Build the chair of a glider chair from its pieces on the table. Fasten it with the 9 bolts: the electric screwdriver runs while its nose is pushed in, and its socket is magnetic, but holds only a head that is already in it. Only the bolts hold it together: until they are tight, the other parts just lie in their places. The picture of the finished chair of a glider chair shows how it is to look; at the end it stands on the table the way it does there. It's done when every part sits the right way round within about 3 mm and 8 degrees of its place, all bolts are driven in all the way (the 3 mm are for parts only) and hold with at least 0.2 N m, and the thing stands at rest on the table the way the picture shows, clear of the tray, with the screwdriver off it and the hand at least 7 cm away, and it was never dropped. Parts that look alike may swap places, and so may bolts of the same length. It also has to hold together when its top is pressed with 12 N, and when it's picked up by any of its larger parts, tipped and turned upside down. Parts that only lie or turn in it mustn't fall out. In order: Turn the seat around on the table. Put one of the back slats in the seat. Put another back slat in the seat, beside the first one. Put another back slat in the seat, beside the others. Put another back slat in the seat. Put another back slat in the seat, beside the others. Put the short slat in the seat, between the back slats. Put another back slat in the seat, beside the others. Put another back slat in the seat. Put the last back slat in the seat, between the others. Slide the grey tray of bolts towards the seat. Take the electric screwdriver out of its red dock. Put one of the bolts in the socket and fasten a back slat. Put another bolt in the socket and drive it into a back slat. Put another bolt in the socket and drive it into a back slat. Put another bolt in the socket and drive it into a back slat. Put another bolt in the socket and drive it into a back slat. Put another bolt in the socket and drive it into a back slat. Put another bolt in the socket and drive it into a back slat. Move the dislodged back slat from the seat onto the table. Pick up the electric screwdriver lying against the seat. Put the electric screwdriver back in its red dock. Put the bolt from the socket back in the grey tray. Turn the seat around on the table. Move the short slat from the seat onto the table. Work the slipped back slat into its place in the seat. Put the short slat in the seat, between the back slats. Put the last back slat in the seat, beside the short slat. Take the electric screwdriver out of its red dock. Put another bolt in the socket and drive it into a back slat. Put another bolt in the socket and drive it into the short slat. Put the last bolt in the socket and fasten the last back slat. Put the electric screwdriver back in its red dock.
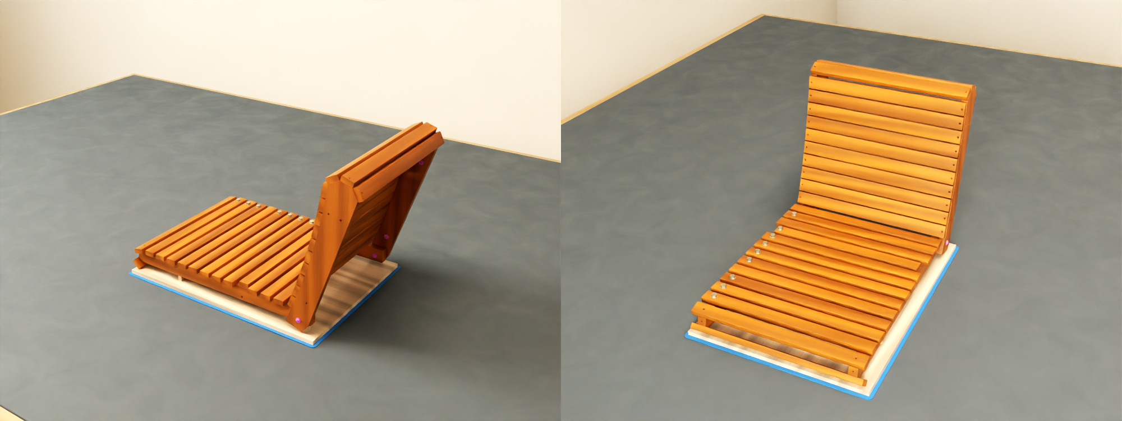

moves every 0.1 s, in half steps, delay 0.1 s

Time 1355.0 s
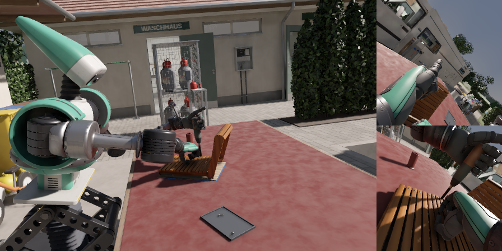C513 R495612537514595529564469570000t517536606i518559608m506544574r490540566l479540559e476554423 L509564536512499401402517488000t561403579i522467564m505461571r489465570l472459573e399593572

Lm500500497l500501498
hold
hold
Lt499500500
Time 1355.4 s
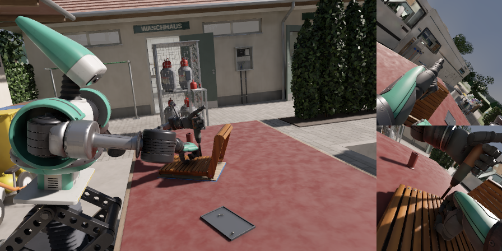C513 R495612537514595529564469570000t517536606i518559608m506544574r490540566l479540559e476554423 L508564536512499401402517488000t565404580i522467564m505462571r489465570l472459573e399593572

hold
hold
hold
Rt500499500 Lm500500496
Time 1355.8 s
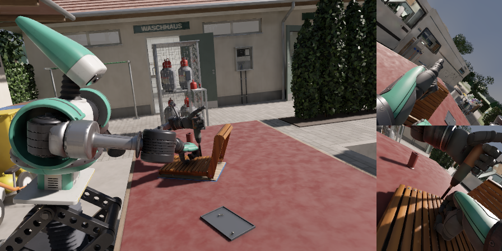C513 R495612537514595529564469570000t517536606i518559608m506544574r490540566l479540559e476554423 L509564536512499401402517488000t564404580i522467564m505462571r489465570l472459573e399593572

hold
hold
hold
hold
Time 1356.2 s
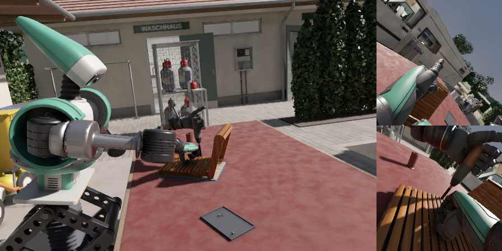C513 R495612537514595529564469570000t517536606i518559608m506544574r490540566l479540559e476554423 L509564536512500401402518488000t564405580i522467564m505462571r489465570l472459573e399593572

hold
hold
hold
hold
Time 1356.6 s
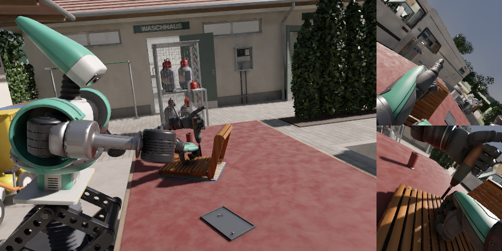C513 R495612537514595529564469570000t517536606i518559608m506544574r490540566l479540559e476554423 L509564536512500401402518488000t565405580i522467564m505462571r489465570l472460573e399593572

hold
hold
hold
hold
